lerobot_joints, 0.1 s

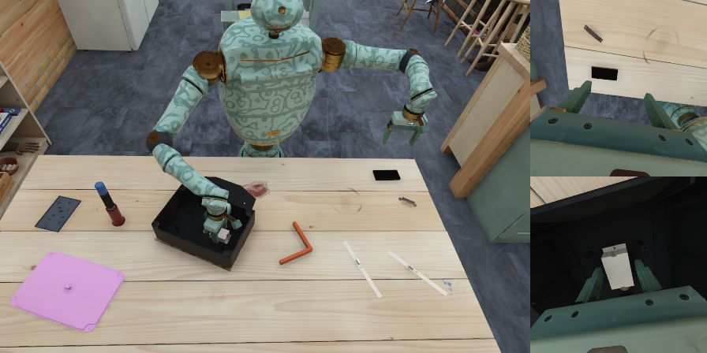R joints 56 47 -62 87 95 -101 15, 498 -310 44, 0 1 -100, 78 -63 0, 56. L joints 86 76 -71 111 132 -122 57, 420 400 262, -1 0 -100, -34 -94 1, 92. Torso joints 321. Base. Camera 1124 -376 1083, -61 22 -76, 29 96 4
{"right_j1.pos": 55.8, "right_j2.pos": 47.1, "right_j3.pos": -62.1, "right_j4.pos": 87.2, "right_j5.pos": 94.6, "right_j6.pos": -100.5, "right_j7.pos": 14.6, "right_grip.pos": 51, "left_j1.pos": 85.8, "left_j2.pos": 76.2, "left_j3.pos": -70.8, "left_j4.pos": 111.4, "left_j5.pos": 132.2, "left_j6.pos": -122.0, "left_j7.pos": 56.5, "left_grip.pos": 83, "t1.pos": 321.3, "forward.pos": 0.0, "left.pos": 0.0, "turn_left.pos": 0.0}

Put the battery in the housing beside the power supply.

{"right_j1.pos": 59.2, "right_j2.pos": 49.2, "right_j3.pos": -62.1, "right_j4.pos": 91.2, "right_j5.pos": 99.7, "right_j6.pos": -105.6, "right_j7.pos": 18.7, "right_grip.pos": 51, "left_j1.pos": 85.8, "left_j2.pos": 76.2, "left_j3.pos": -70.8, "left_j4.pos": 111.4, "left_j5.pos": 132.2, "left_j6.pos": -121.9, "left_j7.pos": 56.5, "left_grip.pos": 83, "t1.pos": 321.4, "forward.pos": 0.0, "left.pos": 0.1, "turn_left.pos": 0.0}
